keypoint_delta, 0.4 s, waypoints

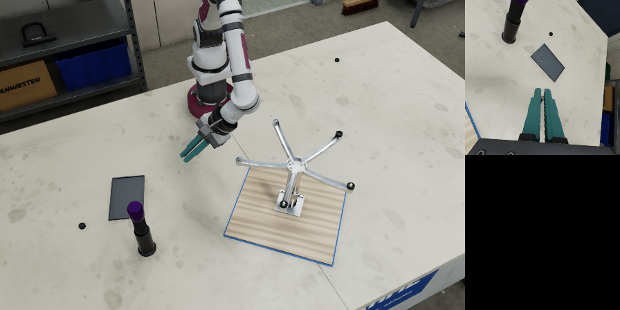R -120 846 738, -62 78 -3, -59 -44 67, 5. Camera 1014, 0 75 66, 100 0 0

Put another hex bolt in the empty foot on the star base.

R605459530487452409487458398
